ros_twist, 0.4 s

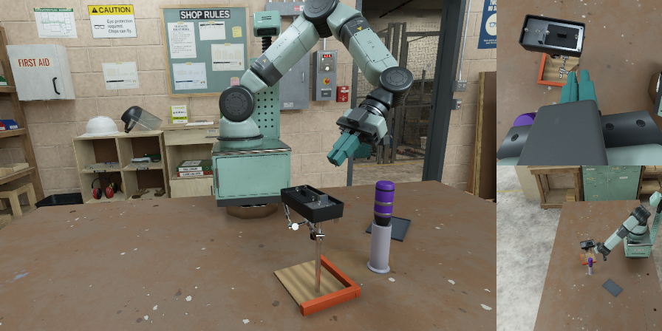R 345 170 255, 24 -70 -67, -85 -49 20, 6. Camera 917 -73 391, -97 7 -24, 8 100 -4

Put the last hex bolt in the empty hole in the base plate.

twist: {linear: {x: 0.066, y: -0.188, z: -0.014}, angular: {x: -0.66, y: -0.57, z: -0.29}}
gripper: {position: 0.000}
